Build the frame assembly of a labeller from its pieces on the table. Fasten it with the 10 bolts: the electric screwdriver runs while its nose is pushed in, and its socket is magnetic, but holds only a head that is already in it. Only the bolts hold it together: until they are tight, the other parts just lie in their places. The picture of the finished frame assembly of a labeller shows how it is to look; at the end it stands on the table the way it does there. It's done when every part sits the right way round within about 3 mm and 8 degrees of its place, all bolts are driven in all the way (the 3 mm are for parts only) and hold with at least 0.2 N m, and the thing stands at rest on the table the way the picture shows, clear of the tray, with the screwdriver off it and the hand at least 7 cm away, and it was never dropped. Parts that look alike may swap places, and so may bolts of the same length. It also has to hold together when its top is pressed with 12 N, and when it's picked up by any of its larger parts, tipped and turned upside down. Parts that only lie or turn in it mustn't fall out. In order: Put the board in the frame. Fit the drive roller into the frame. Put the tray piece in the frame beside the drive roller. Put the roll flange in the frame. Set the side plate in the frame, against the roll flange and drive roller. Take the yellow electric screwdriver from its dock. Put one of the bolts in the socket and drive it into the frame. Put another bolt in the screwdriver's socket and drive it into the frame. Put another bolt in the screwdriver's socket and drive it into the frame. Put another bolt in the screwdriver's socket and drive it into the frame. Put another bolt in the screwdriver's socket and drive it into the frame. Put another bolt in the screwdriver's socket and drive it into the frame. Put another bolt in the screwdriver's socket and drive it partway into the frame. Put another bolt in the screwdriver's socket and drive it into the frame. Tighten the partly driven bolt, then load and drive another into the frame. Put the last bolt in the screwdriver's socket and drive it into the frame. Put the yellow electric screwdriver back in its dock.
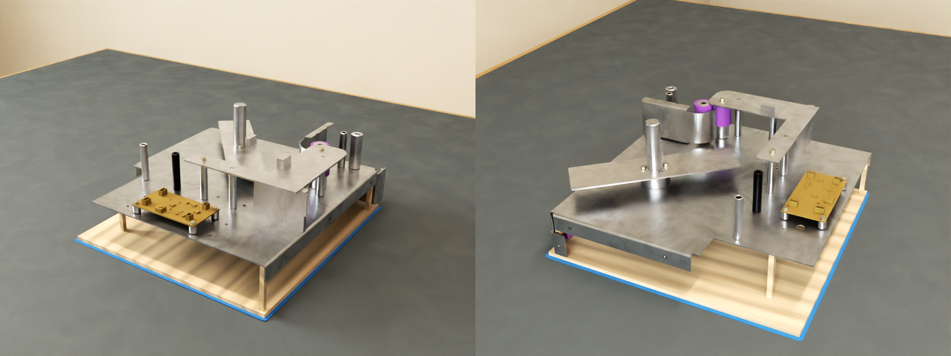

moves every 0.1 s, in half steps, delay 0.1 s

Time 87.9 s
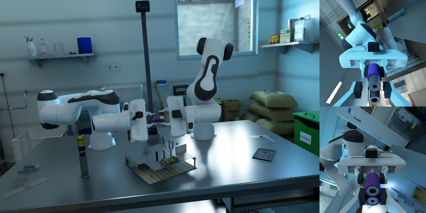C512 R492575518599500511505587451023e343565567 L496573519401500489505587450036e583496608

L512500501
L531498502
L551498508
R500500502500500502500 L574496509
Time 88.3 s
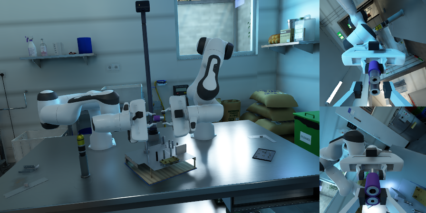C512 R492575518599500511505587451023e343565567 L501573519401500489505587450036e583495609

R502502504499500504500 L584494510
R506510517494500513500 L590490511503502494500
R513522537489500528500 L595494517506502485500
R517534554483498544500 L589498519512500468500
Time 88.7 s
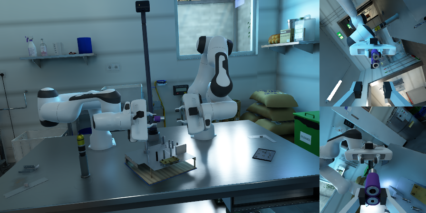C512 R493576521599507511499586449023e343562566 L519572522401503489508587452036e584492615

R520544566477496557500 L581502520520498453500
R521546574474494566500 L575502523525496441500
R519546576476492567500 L578508525528494436500
R518544578476488569500 L576508529526490434500
